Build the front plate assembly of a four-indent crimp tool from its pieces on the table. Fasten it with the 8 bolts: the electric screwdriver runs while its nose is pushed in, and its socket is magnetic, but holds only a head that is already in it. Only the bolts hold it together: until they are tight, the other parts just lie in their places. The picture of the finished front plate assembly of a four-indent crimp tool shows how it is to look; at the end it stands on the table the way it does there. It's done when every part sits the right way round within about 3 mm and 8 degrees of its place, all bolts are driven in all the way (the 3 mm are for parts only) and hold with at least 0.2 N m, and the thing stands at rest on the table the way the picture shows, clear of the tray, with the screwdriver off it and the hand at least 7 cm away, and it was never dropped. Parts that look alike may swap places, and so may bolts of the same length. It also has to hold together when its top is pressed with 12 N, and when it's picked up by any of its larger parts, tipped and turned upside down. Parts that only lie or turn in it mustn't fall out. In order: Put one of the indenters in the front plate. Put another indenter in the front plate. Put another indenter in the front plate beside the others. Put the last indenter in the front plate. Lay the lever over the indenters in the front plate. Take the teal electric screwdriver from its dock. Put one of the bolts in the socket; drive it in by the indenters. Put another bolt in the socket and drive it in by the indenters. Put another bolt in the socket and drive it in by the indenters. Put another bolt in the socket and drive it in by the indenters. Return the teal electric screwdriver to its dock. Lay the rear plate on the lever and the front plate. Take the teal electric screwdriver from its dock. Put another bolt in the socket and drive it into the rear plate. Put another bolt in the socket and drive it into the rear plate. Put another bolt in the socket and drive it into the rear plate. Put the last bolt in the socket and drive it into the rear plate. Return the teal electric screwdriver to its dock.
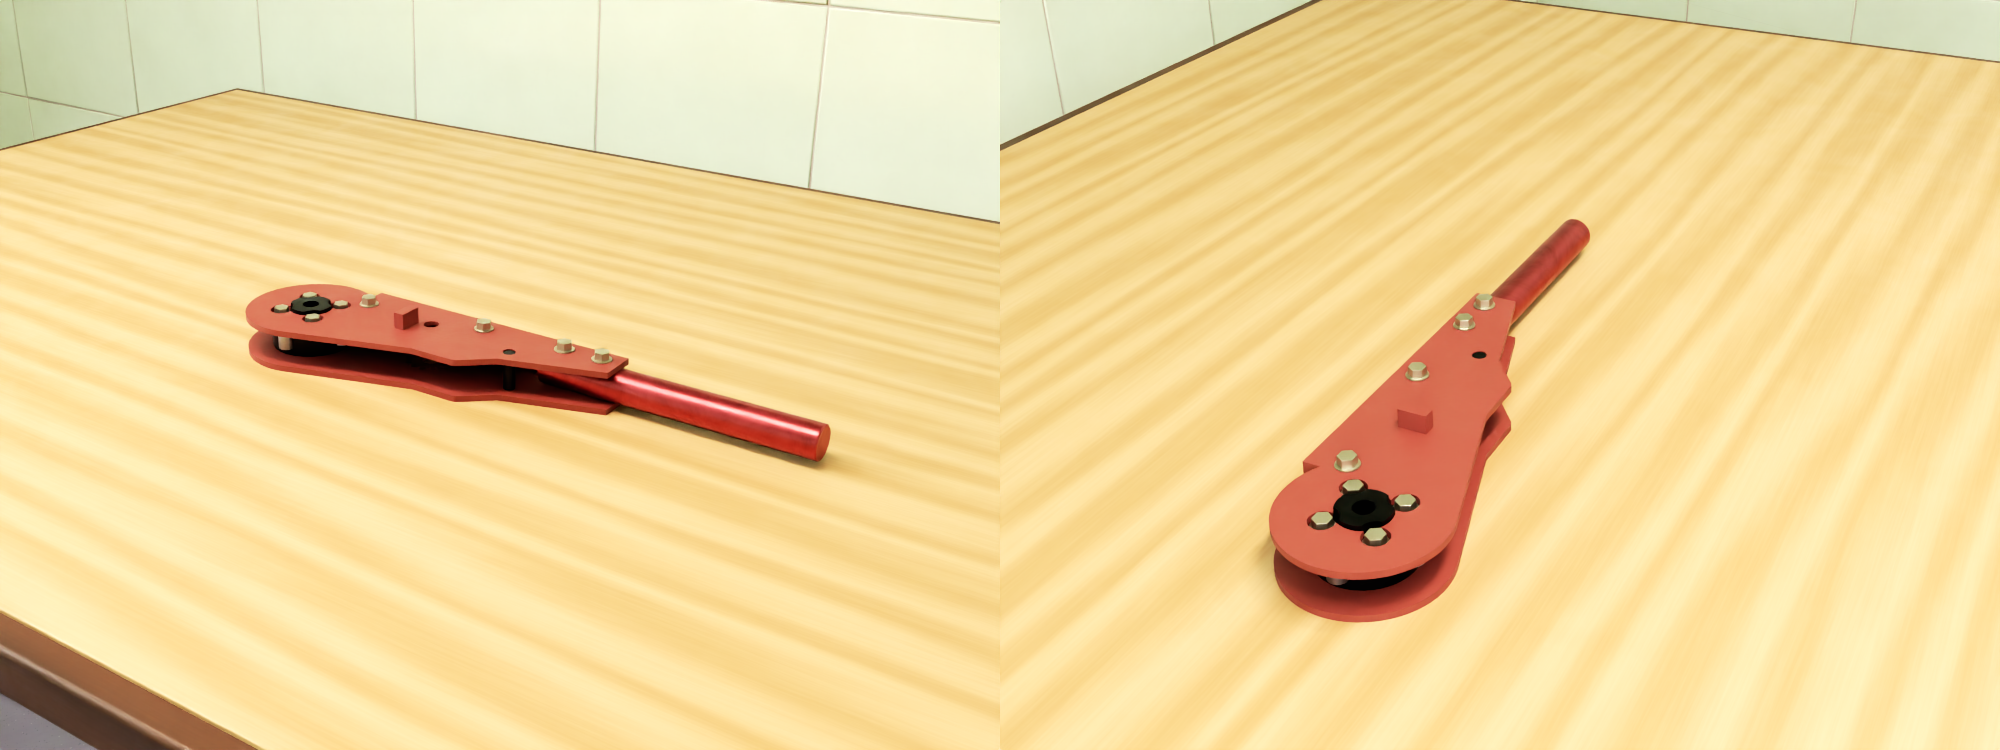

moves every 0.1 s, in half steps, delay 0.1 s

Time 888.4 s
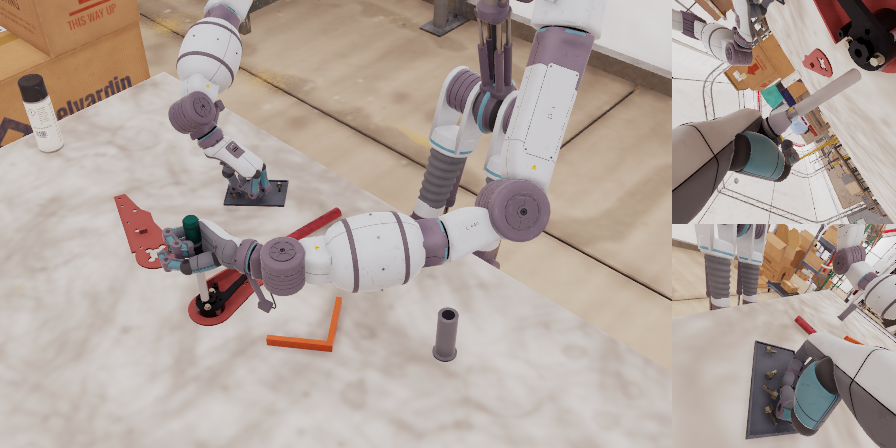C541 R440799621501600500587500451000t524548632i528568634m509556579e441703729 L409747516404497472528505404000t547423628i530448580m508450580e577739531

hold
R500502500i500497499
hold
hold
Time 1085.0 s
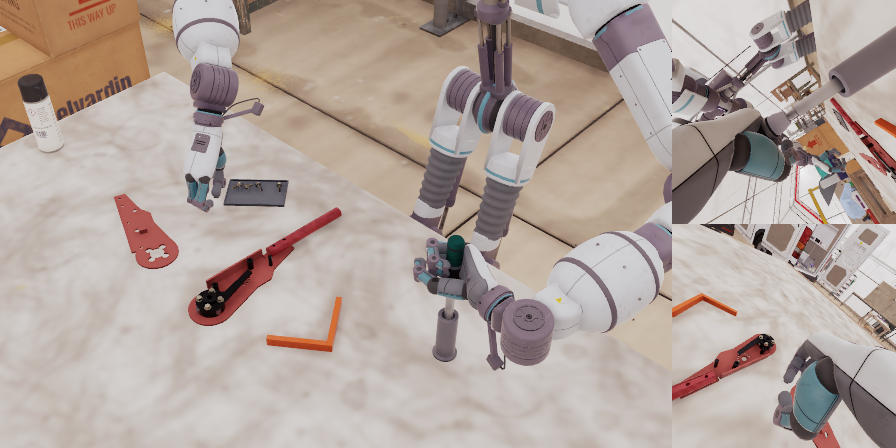C541 R426769580500600499464499407006t524540633i526577635m509555592e423672711 L526740500406497533467505406000t547423628i530448580m508450580e658717517

L499568503
L500558500
L500542500
L502522499
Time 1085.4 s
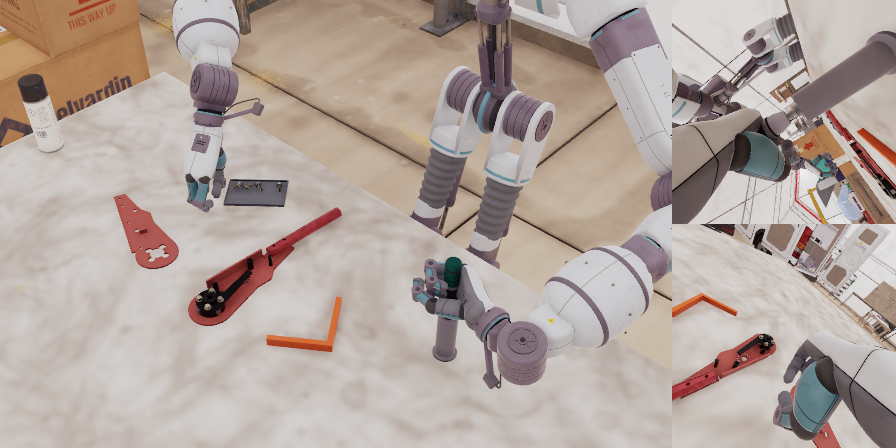C541 R426769580500600499464499407006t524540633i526577635m509555592e423672711 L526753500406496533467505406000t547423628i530448580m508450580e654723520

Lm499499498
hold
hold
hold
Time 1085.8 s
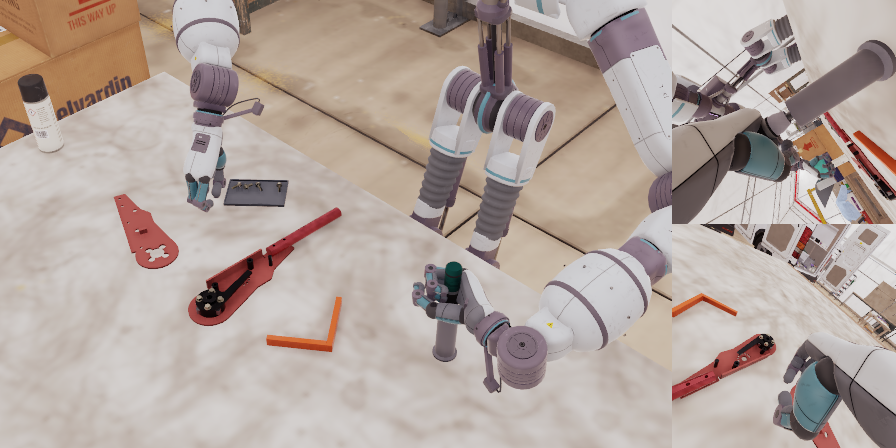C541 R426769580500600499464499407006t524540633i526577635m509555592e423672711 L526755500406497533467505406000t547423628i530448580m507450580e653724520

hold
L500500500m501500499
L500504500
L498508501
L498510501
L500510500
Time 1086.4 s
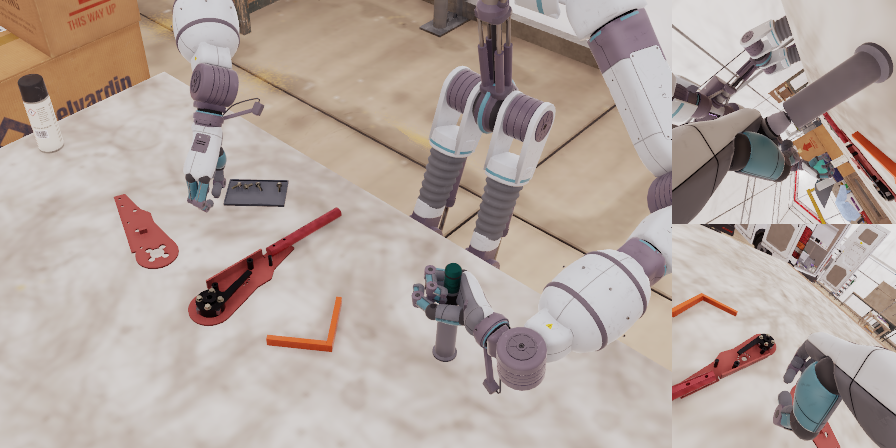C541 R426769580500600499464499407006t524540633i526577635m509555592e423672711 L526756500406497533467505406000t547423628i530448580m508450580e653724520

L500510500
L500510500
L500508500
L500508500
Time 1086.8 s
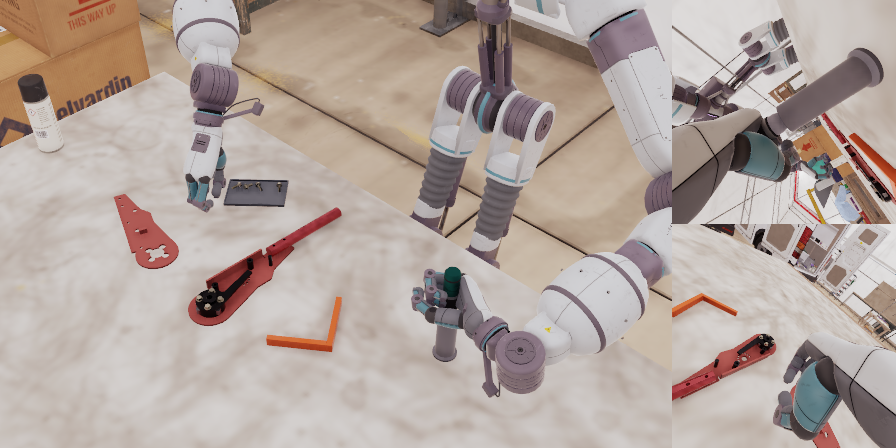C541 R426769580500600499464499407006t524540633i526577635m509555592e423672711 L526758500406497533467505406000t547423628i530448580m508450580e652725520

L500508500
L500508500
L500500500
Lm499499499
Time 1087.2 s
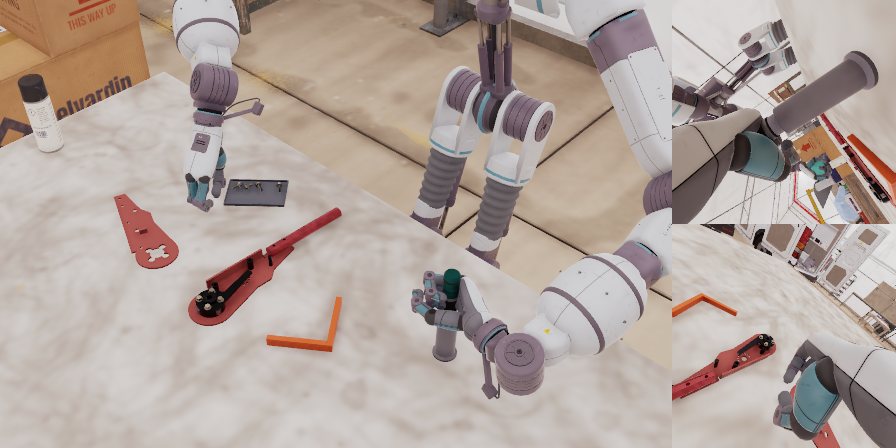C541 R426769580500600499464499407006t524540633i526577635m509555592e423672711 L526759500406497533467505406000t547423628i530448580m508450580e652725521

hold
hold
hold
hold
hold
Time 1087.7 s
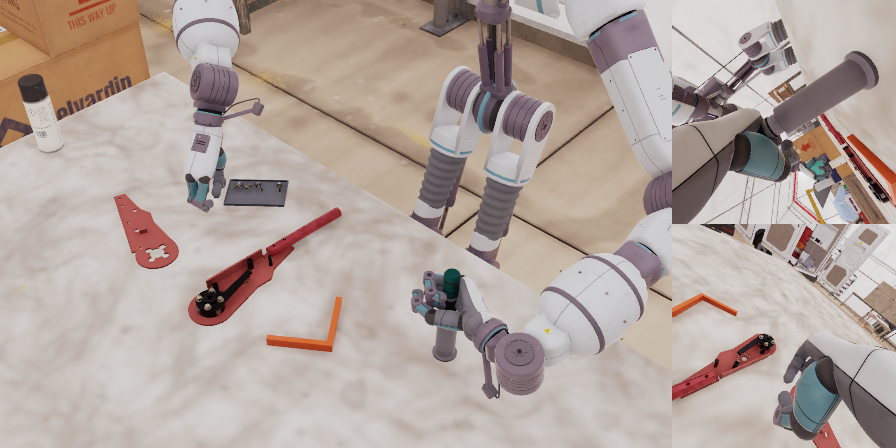C541 R426769580500600499464499407006t524540633i526577635m509555592e423672711 L526759500406497533467505406000t547423628i530448580m507450580e652725521

L500500500501500502500t499497498i500499500m501500500
Lt499500501i500503506m501500501
L500500500500500500500t498516515i499508530m500501518
Lt491544527i501482564m499483552
Lt482572523i503436570m498442569
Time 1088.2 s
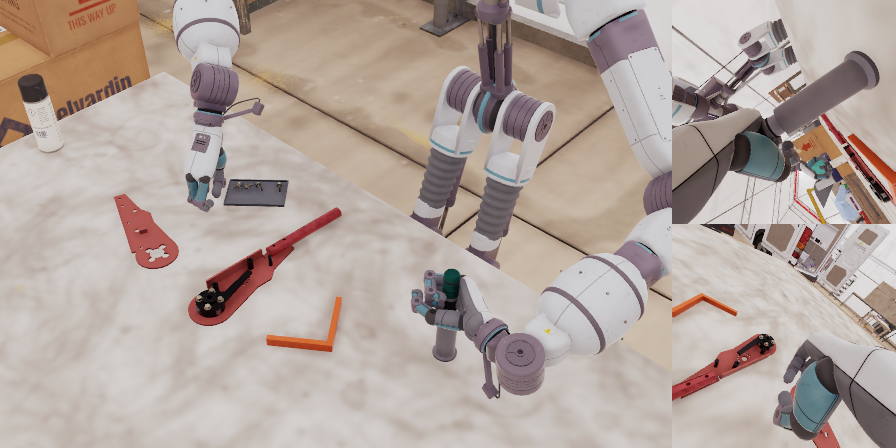C541 R426769580500600499464499407006t524540633i526577635m509555592e423672711 L526759500405497532468505406000t548434638i529455595m508452591e652725521

Lt482559511i502421547m499430553
Lt485541499i499444510m499445521
Lt488525495i498477497
Li499490497m500483499
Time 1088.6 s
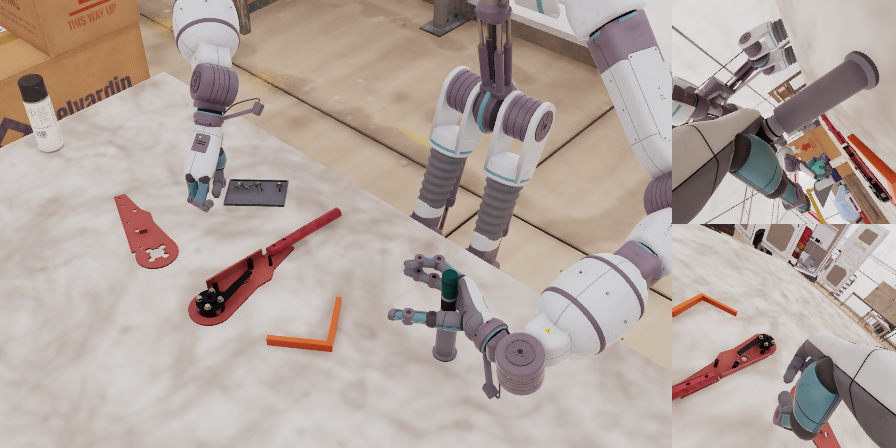C541 R426769580500600499464499407006t524540633i526577635m509555592e423672711 L526759500405497532468505406100t528502655i530380657m506383655e652725521

Li500490497m500488500
hold
L504500499
L513500495
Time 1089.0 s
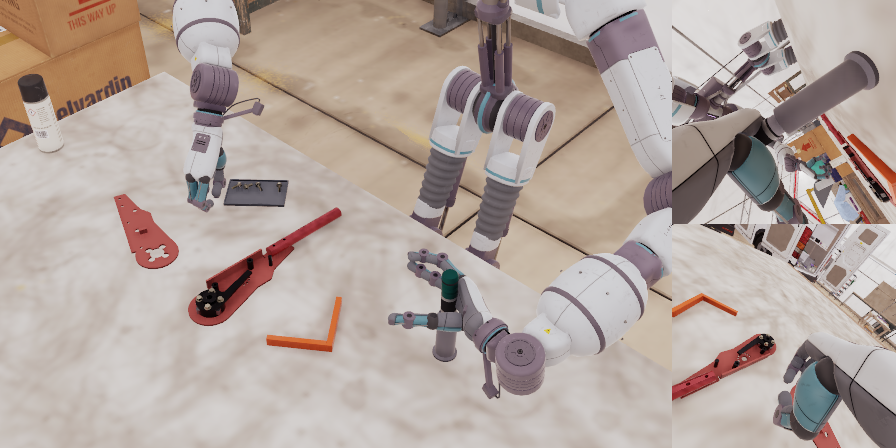C541 R426769580500600499464499407006t524540633i526577635m509555592e423672711 L526759500405497532468505406119t521513652i530372654m506370655e652725521

L526502490
L542502486
L557502481
L567502474
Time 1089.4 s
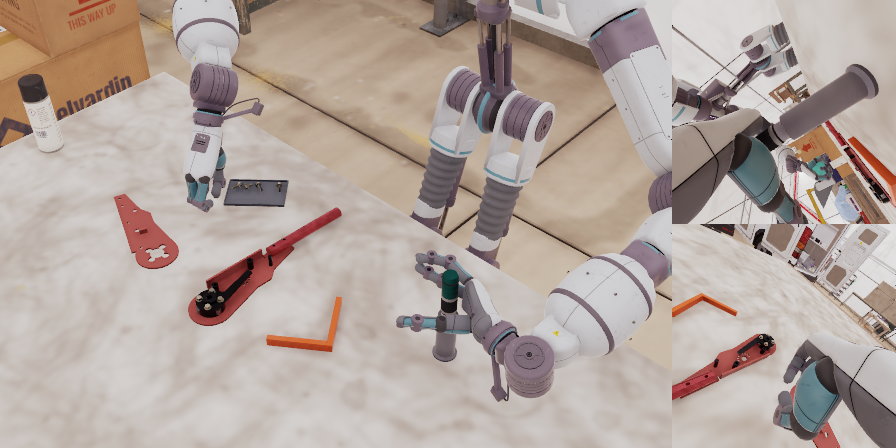C541 R426769580500600499464499407006t524540633i526577635m509555592e423672711 L531759498405497533467505406119t521514652i530372654m506370655e655724521

L575502472
L577504471
L575504472
L565504475
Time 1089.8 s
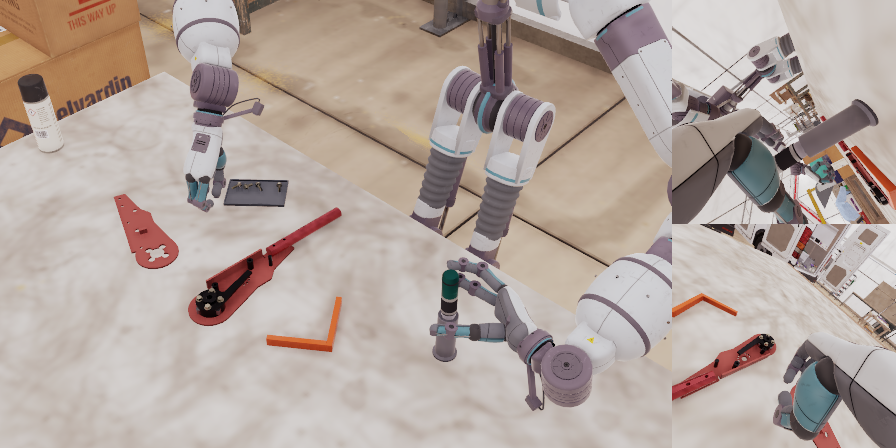C541 R426769580500600499464499407006t524540633i526577635m509555592e423672711 L548760492405497532467505406119t521514652i530372654m506370655e664718521

L552500480
L540502487
L527502492
hold
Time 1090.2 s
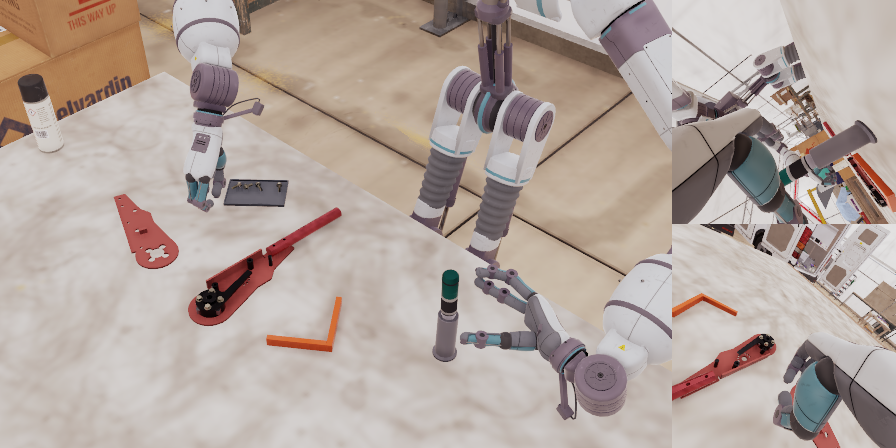C541 R426769580500600499464499407006t524540633i526577635m509555592e423672711 L558760489405497532467505406119t521514652i530372654m506370655e667715521

L502500499
hold
hold
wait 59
R492502501500496500500
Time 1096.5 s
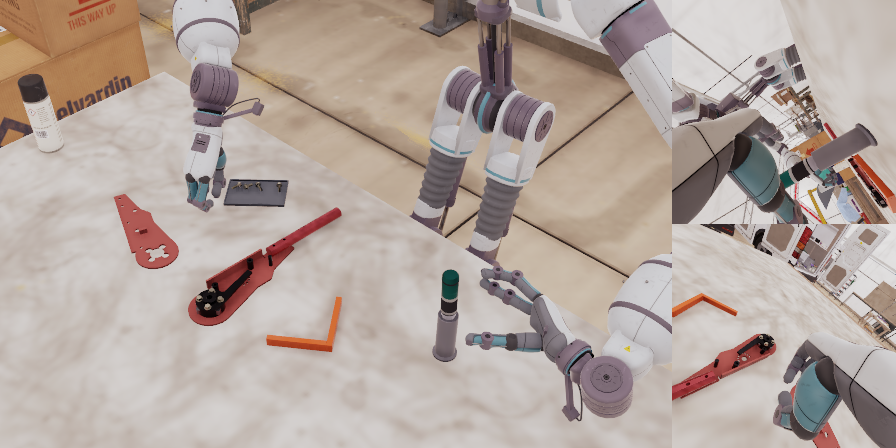C541 R426769580500600499464499407006t524540633i526577635m509555592e423672711 L559760488406497533467505406119t521514652i530372654m506370655e667715521

R476506505500490500500i500501500
R456514508500482500500
R438522511497474499500t500499500
R430524512497472499500i500501500
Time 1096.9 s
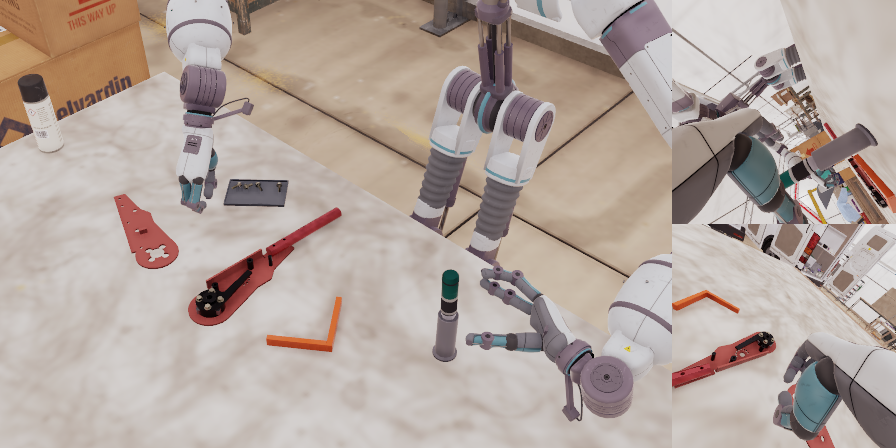C541 R420771581500600499473499404006t524540633i526578635m509555592e422670711 L559760488406497533467505406119t521514652i530372654m506370655e667715521

R430520514497472499500
R438518513498474501500t500499500
R441520514498476501500t500498500i500501500
R440520512498476501500
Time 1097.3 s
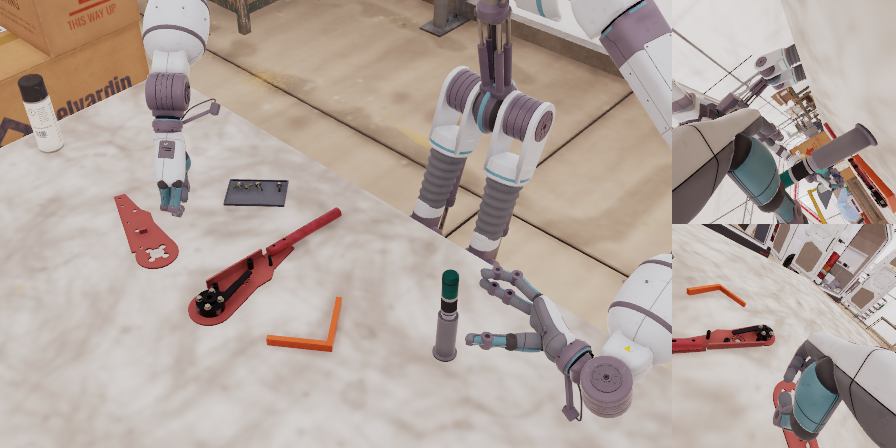C541 R405776584500600497494497400008t524538633i526579635m509555592e421666708 L559760488406497533467505406119t521514652i530372654m506370655e667715521

R440520512499476498500t500499500e503538492
R440522512499474498500t500499500i499501500 L500500500
R431528515498470501500t500499500
R420530515496466501500i500501500
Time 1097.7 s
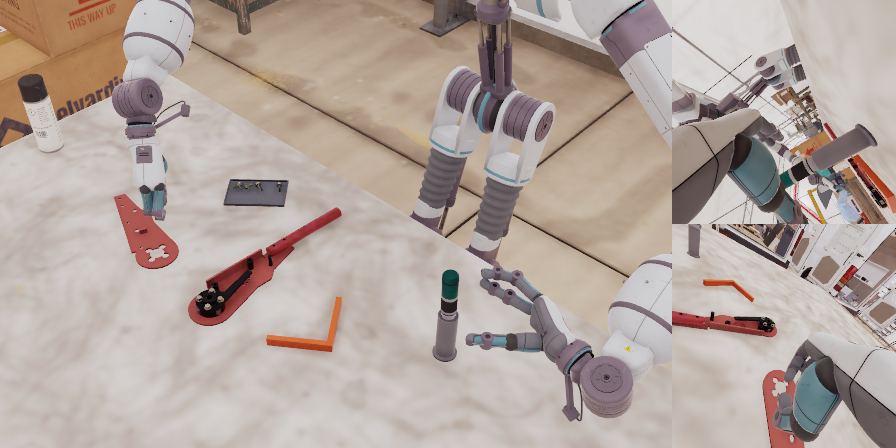C541 R392780586501600497513497401010t524537633i526580635m509555592e422675706 L559761488406497533467505406119t521514652i530372654m506370655e667715521

R430538514498470501500t500499500i500501500
R450548508498476501500
R472546504
R488536502500496500500
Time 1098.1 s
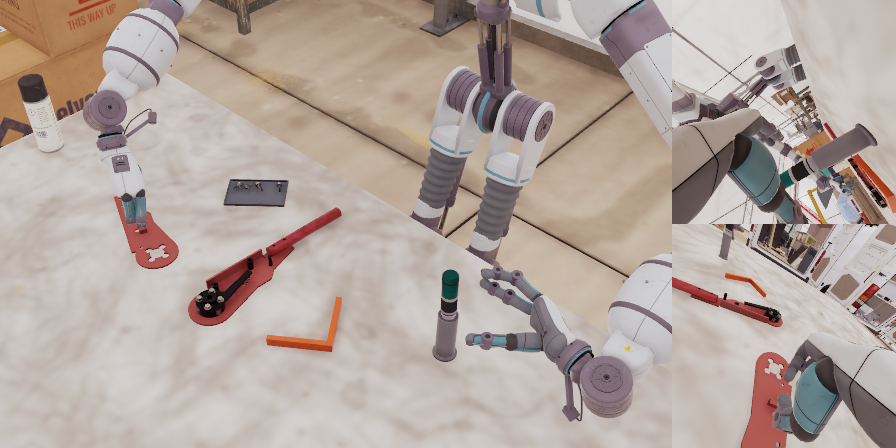C541 R381789588502600495529495405011t524536633i526581635m509555592e423686698 L559761488406497533467505406119t521514652i530372654m506370655e667715521

R497520503
R501508502501500502500
hold
hold
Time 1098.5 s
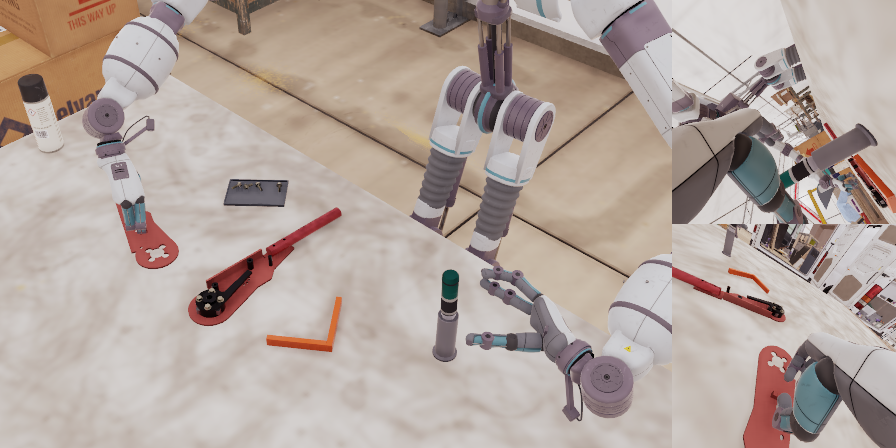C541 R380791589502600495530495405011t524536633i526581635m509555592e423687697 L559760488406497533467505406119t521514652i530372654m506370655e667715521

hold
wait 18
R500502500
R501510502
R503520503502500499500
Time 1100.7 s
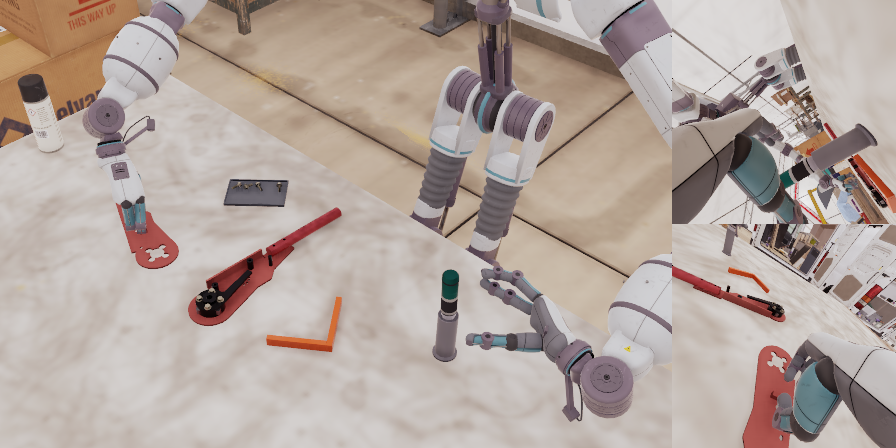C541 R380792589502600495530495405011t524536633i526581635m509555592e424687697 L559760488406497533467505406119t521514652i530372654m506370655e667715521

R503526503e502506489
R501526502
R498522501
R503522501
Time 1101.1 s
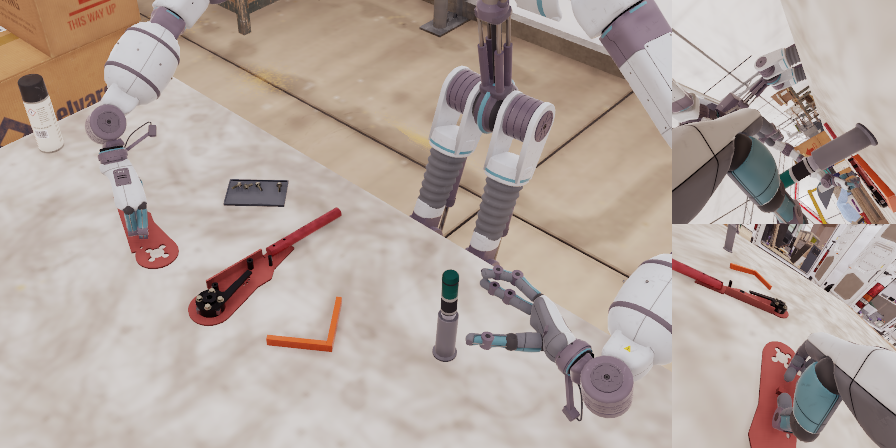C541 R381797589502600496530496405011t524536633i526581635m509555592e424689695 L559761488406497533467505406119t521514652i530372654m506370655e667715521

R502512499
hold
hold
hold
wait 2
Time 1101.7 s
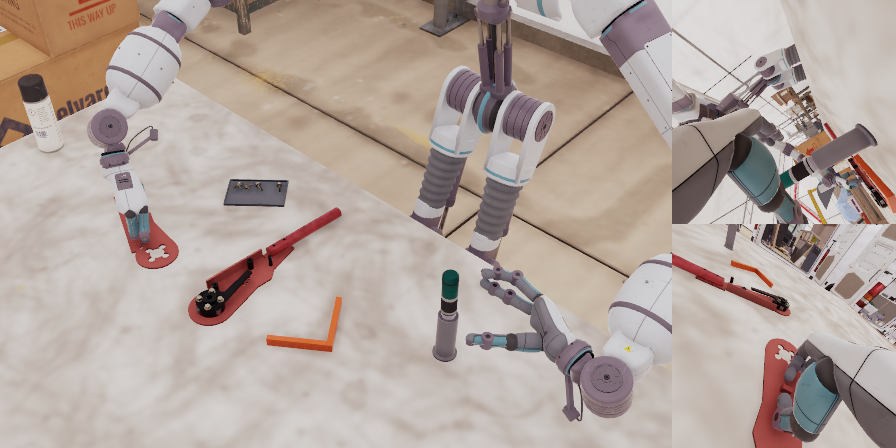C541 R381799589502600496530496405011t524536633i526581635m509555592e425690694 L559761488406497533467505406119t521514652i530372654m506370655e667715521

hold
R500502500
R500504500
R500506500
R500500500
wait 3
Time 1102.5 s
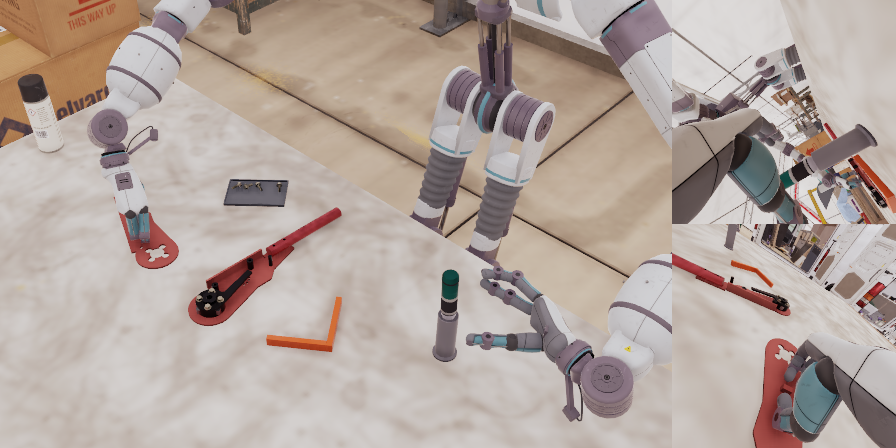C541 R381799589502600496530496405012t524536633i526581635m509555592e425691694 L559761488406497533467505406119t521514652i530372654m506370655e667715521

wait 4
R501500502
R501502502t500502500i500498500
Rt500505500i500495500
hold
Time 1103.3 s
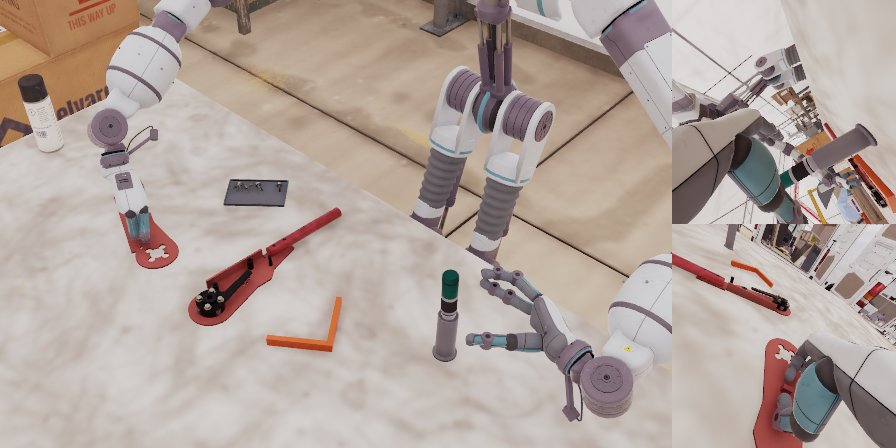C541 R381799589502600496530496405010t524537633i526580635m509555592e425691694 L559760488406497533467505406119t521514652i530372654m506370655e667715521

Ri500495500
Ri500495500
Rt500501500
Rt500502500i500495500
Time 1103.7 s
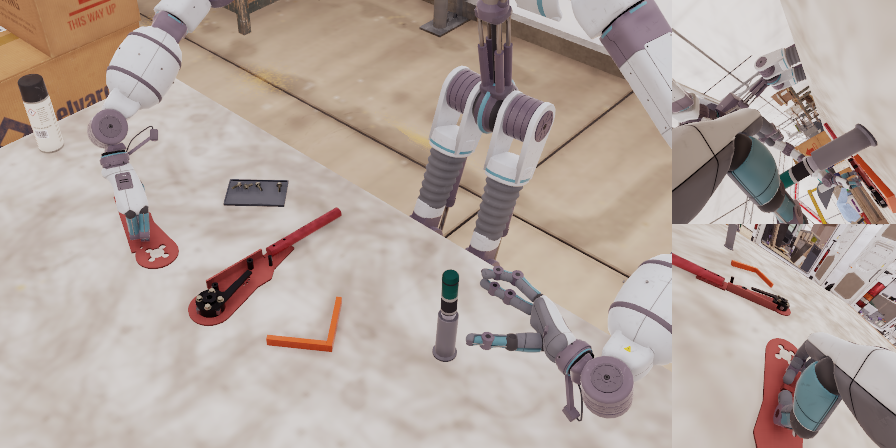C541 R381799589502600496530496405003t524541633i527573635m509555592e425691694 L559761488406497533467505406119t521514652i530372654m506370655e667715521

Rt500503500i500496500
Rt500504500i500496500
Rt500504500i500500501
Rt500500499i500499500
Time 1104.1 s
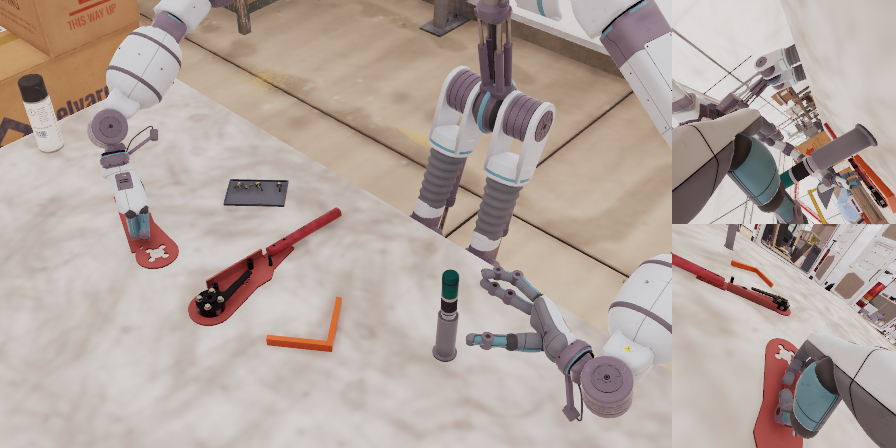C541 R381799589502600496530496405000t524544633i527569635m509555592e425691694 L559761488406497533467505406119t521514652i530372654m506370655e667715521

Rt501507496i501493496m500500498
R500502500t502514493i503486492m500499496
Rt503518490i504483489
Rt502517491m500500496
Rt502518491i502482489m500500496
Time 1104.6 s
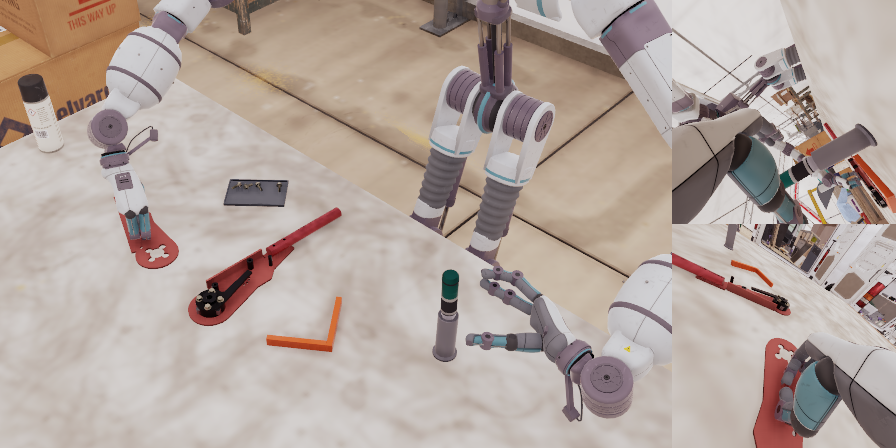C541 R381799589502600496530496405000t524545632i528568635m509554589e425691694 L559761488406497533467505406119t521514652i530372654m506370655e667715521

Rm500500496
Ri504482489m500500496
Rm500500496
Rm500500496
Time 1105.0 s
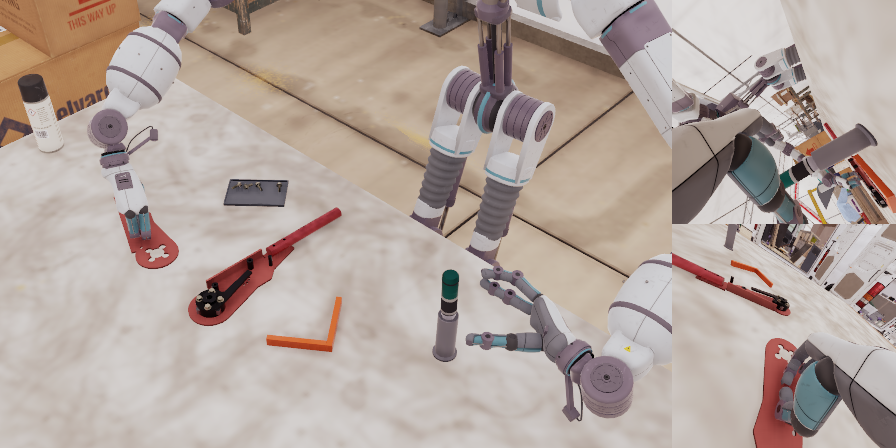C541 R381799589502600496530496405000t524546633i528569635m509554584e425691694 L559760488406497533467505406119t521514652i530372654m506370655e667715521

Rm500500497
Rm500501497
hold
Rm500501499
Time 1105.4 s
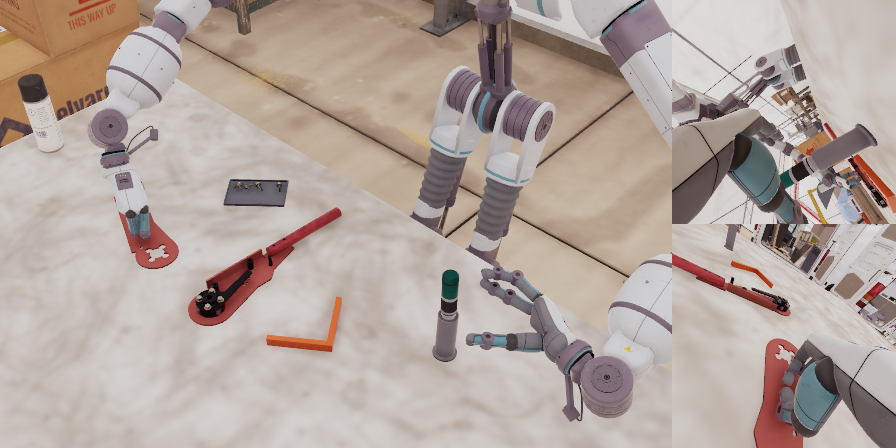C541 R381799589502600496530496405000t524546633i527569635m509555579e425691694 L559761488406497533467505406119t521514652i530372654m506370655e667715521

Rt504518490
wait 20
R500500500
hold
R502494499
R502488499
R500474500
R497456499500500500500i504482488
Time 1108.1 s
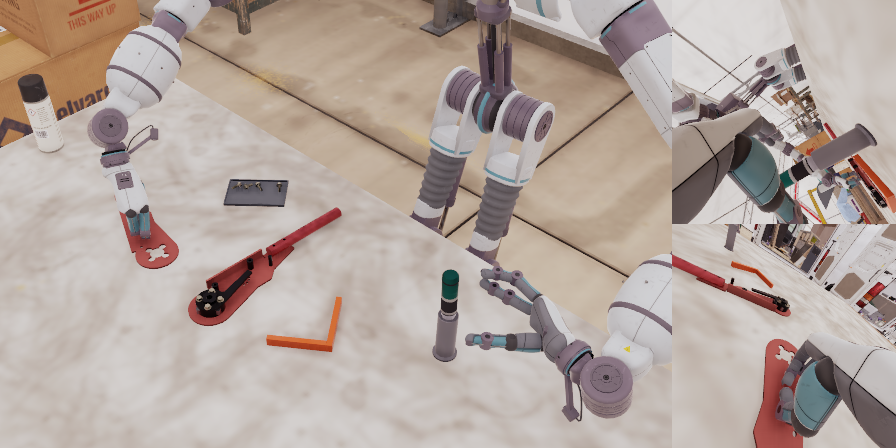C541 R381797589502600496530496405000t524546633i527568636m509555579e424690696 L559761488406497533467505406119t521514652i530372654m506370655e667715521

R496430501
R502416499500502500500e488452526
R515410488500512500500
R533422475499522498500
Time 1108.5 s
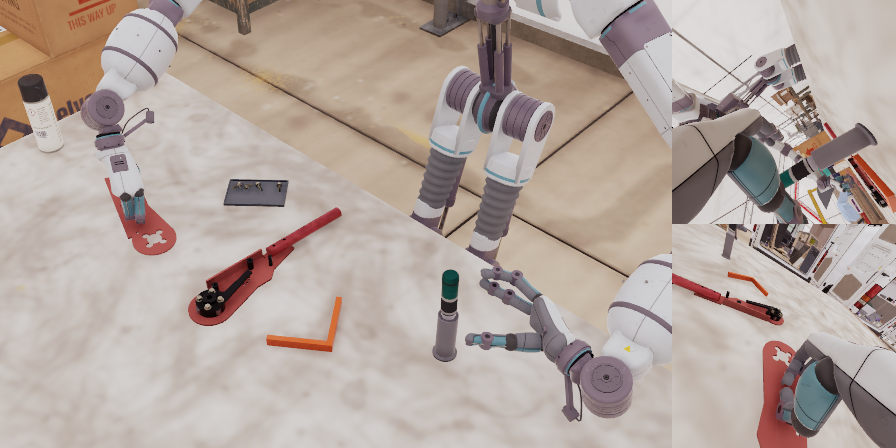C541 R381784589502600496528496404000t523546633i527568636m509555579e423684699 L559760488406497533467505406119t521514652i530372654m506370655e667715521

R550450462499530498500
R560476454498536501500e493458509
R558494456498534501500
R552496461497530499500t504517491e487452483
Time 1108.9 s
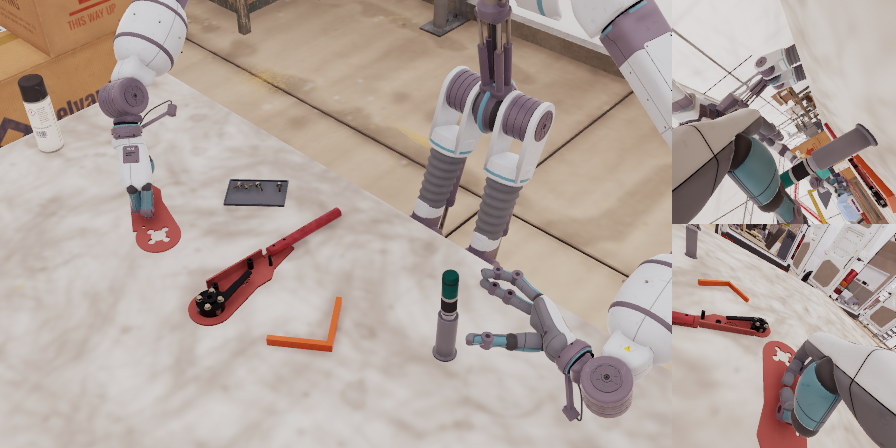C541 R391776581501600496507496400000t523546633i527568636m509555579e422675704 L559760488406497533467505406119t521514652i530372654m506370655e667715521

R547498467497528499500
R546496468498526501500e491472482
R544494470498524501500i504482487
R547498471497524499500e505530502
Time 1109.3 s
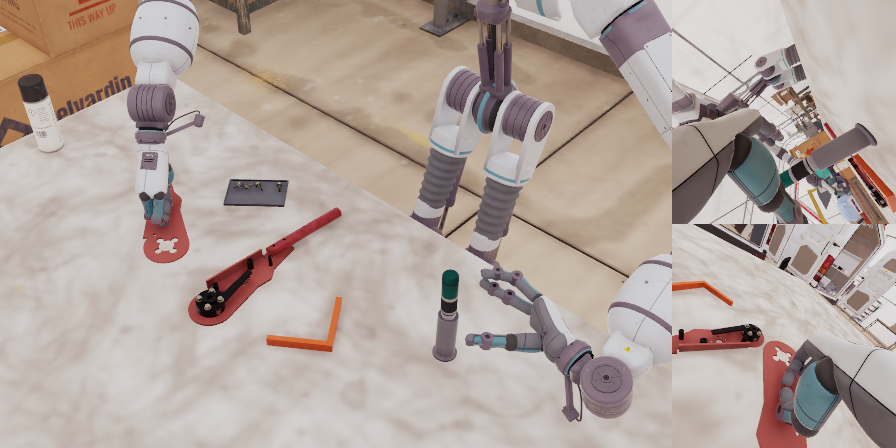C541 R402777574500600494485494401000t523546633i527568636m509555579e419667700 L559761488406497533467505406119t521514652i530372654m506370655e667715521

R550494468497528499500e512558510
R557494463498532501500
R563494457497536503500
R566494454497540503500
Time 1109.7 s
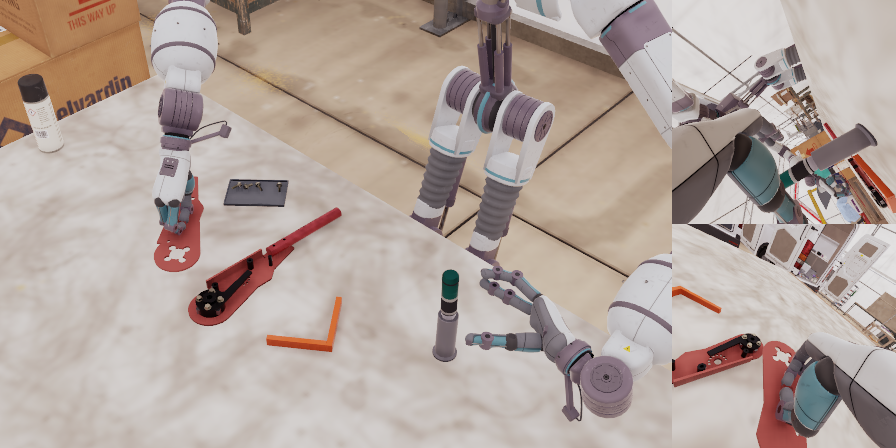C541 R413776566499600493465493407000t523546633i527568636m509555579e422679700 L559760488406497533467505406119t521514652i530372654m506370655e667715521

R568498453497542503500
R567498451499542503500
R569498450499542503500
R568496448499542503500
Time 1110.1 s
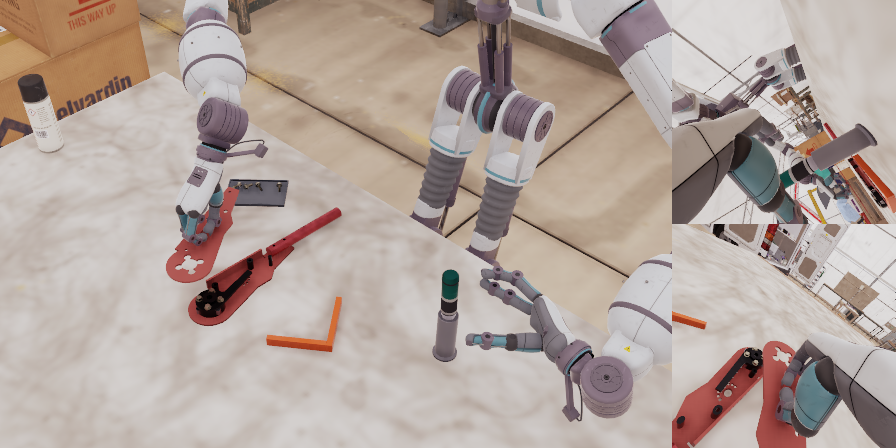C541 R426776557496600492439491421000t524546633i527568636m509555579e425692691 L559760488406497533467505406119t521514652i530372654m506370655e667715521

R569500450499540503500
R567506451499538503500
R553518460499530503500
R534538476501518502500e519540450
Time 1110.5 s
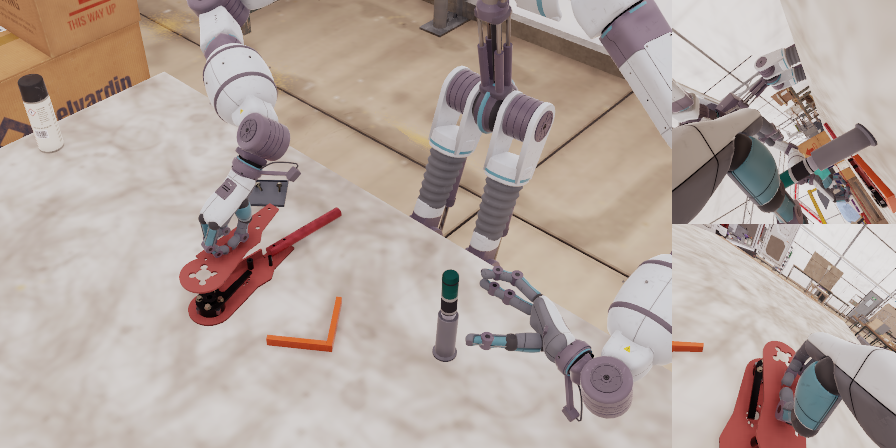C541 R439778547493599492421489439000t524546633i527568636m509555579e430704676 L559761488406497533467505406119t521514652i530372654m506370655e667715521

R512544493t504517491
R502538499
R498518501500500500500
hold
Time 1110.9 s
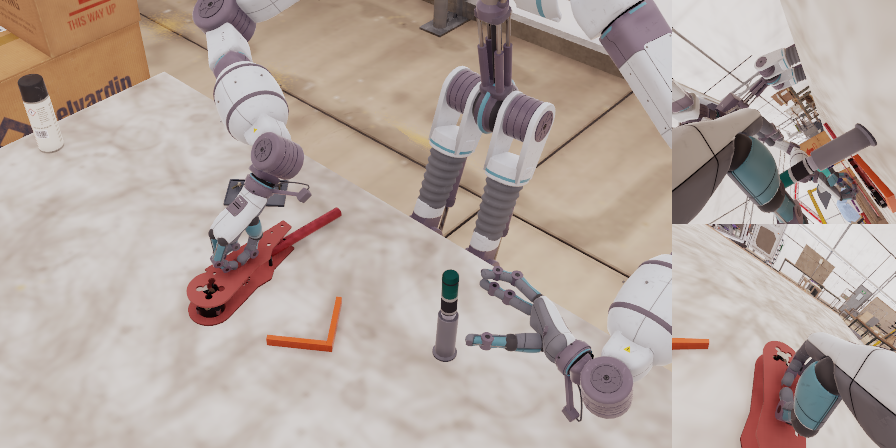C541 R440786546492599493419489442000t524546633i527568636m509555579e432709673 L559760488406497533467505406119t521514652i530372654m506370655e667715521

R503500501
hold
hold
hold
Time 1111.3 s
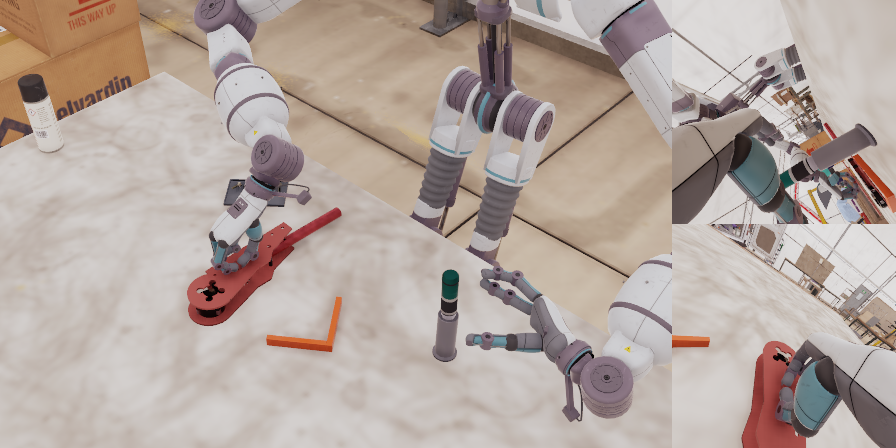C541 R441786546492599493419490442000t524546633i527568636m509555579e432709673 L559761488406497533467505406119t521514652i530372654m506370655e667715521

hold
hold
Rt505517491
hold
hold
Ri504482487
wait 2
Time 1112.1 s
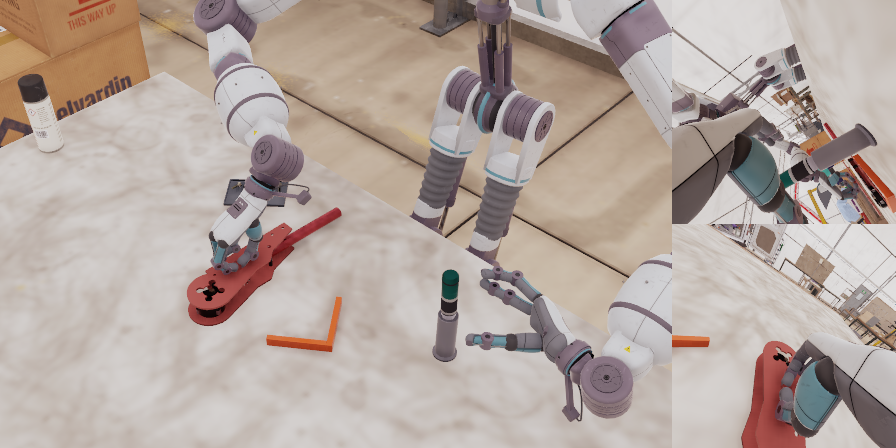C541 R441786546492599493419490442000t524546633i528568636m509555579e432709673 L559761488406497533467505406119t521514652i530372654m506370655e667715521

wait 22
Ri504481486
hold
hold
hold
hold
hold
hold
hold
hold
hold
hold
hold
hold
hold
hold
hold
hold
hold
hold
hold
hold
R500496500500502500500t505517492
R497502499497504499500
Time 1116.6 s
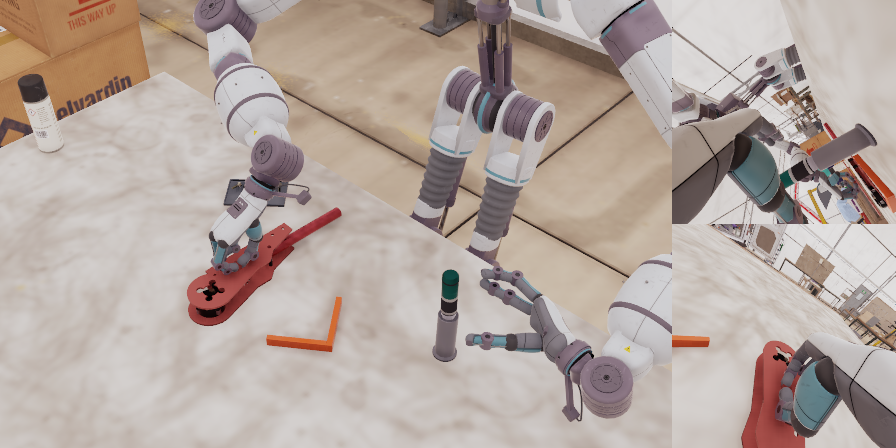C541 R440786546492599493419490442000t524545633i528568636m509555579e432709673 L559761488406497533467505406119t521514652i530372654m506370655e667715521

R497508497497506499500
R497512499497506499500
R499510498t505517491e503502497
hold
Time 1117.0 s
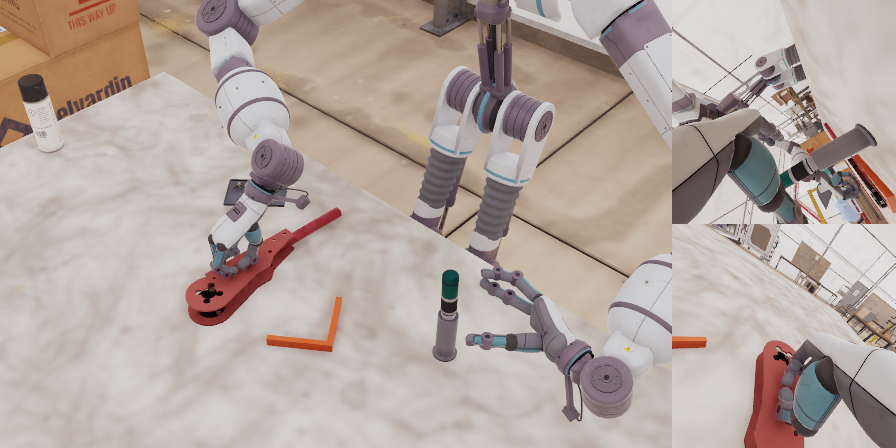C541 R440789545493599492417490445000t524545633i528568636m509555579e433711673 L559761488406497533467505406119t521514652i530372654m506370655e667715521

hold
hold
hold
hold
hold
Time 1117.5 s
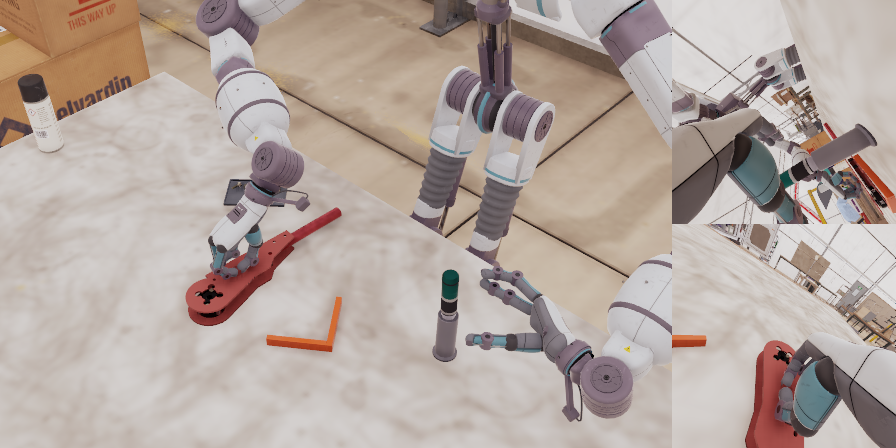C541 R440789545493599492417489445000t524545633i528568636m509555579e433711673 L559761488406497533467505406119t521514652i530372654m506370655e667715521

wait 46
Rt505517492
R500496500502498499500
R500496500503498497500
R499496498503498497500
R499498498
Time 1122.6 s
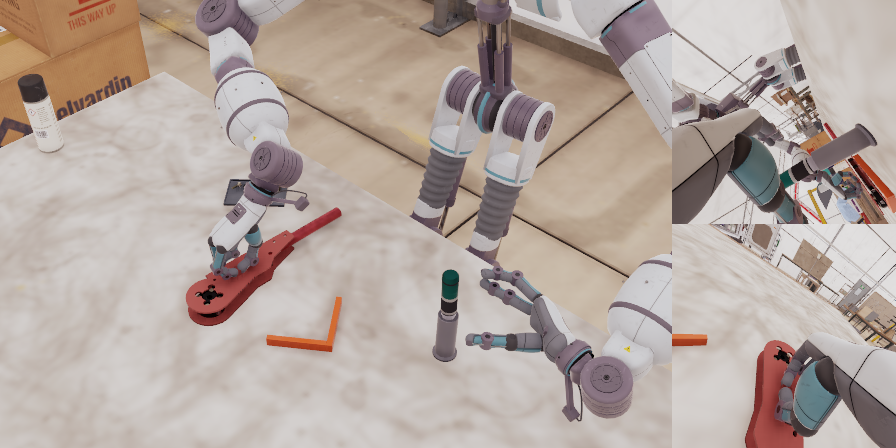C541 R440789545494600493417491444000t525545633i528568636m509555579e433710672 L559761488406497533467505406119t521514652i530372654m506370655e667715521

R500500500
R501500502
R500500500
R500500500
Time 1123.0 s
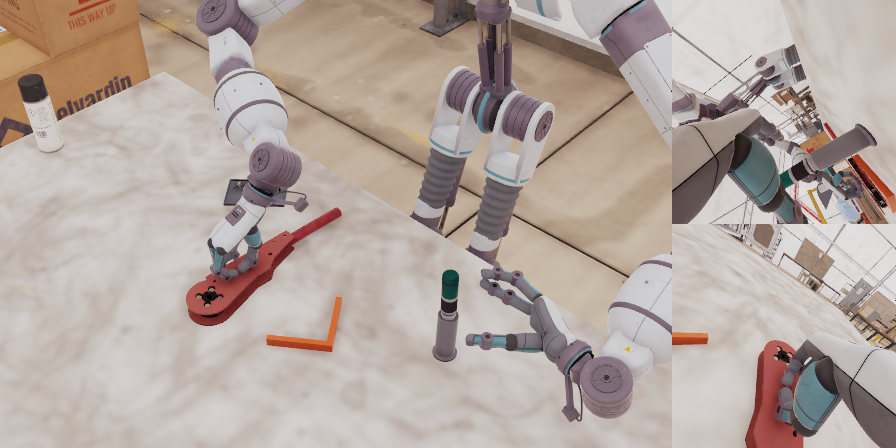C541 R440790545494600494418492444000t525545634i528568636m509555579e433710672 L559761488406497533467505406119t521514652i530372654m506370655e667715521

R500502500
R500502500
R500502500
R501500502
